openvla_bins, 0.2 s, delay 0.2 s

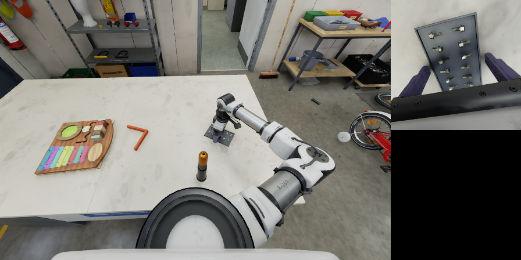R 135 18 805, 1 62 79, -50 68 -53, 108. Base. Head 0 52. Camera 663, 0 -62 -79

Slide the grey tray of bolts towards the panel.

128 128 129 128 128 128 230 128 128 128 128 128
